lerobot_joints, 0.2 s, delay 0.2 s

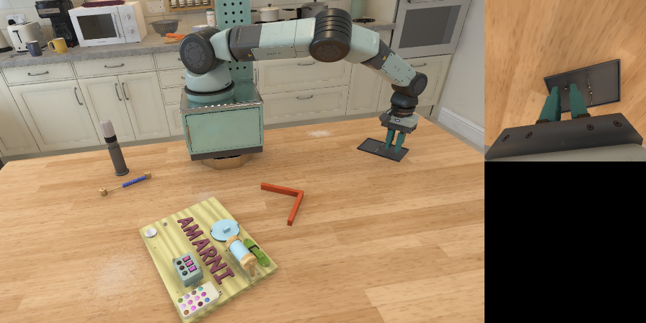R joints -57 79 43 64 -54 56 -21, 135 568 35, 0 0 -100, -81 -58 0, 21. Camera 945 -31 575, -84 8 -54, 13 99 -7
{"j1.pos": -57.0, "j2.pos": 79.4, "j3.pos": 43.2, "j4.pos": 63.5, "j5.pos": -54.3, "j6.pos": 56.3, "j7.pos": -20.9, "grip.pos": 22}

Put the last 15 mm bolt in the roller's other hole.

{"j1.pos": -57.2, "j2.pos": 79.7, "j3.pos": 43.1, "j4.pos": 63.3, "j5.pos": -54.3, "j6.pos": 56.0, "j7.pos": -20.5, "grip.pos": 15}
